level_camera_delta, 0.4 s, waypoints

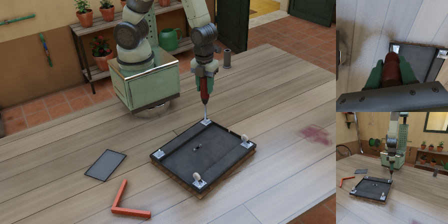R 85 677 1078, -1 100 0, 86 0 -51, 35. Camera 869, -5 58 81, 100 9 0

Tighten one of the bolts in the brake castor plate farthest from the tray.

R500503500500500500465
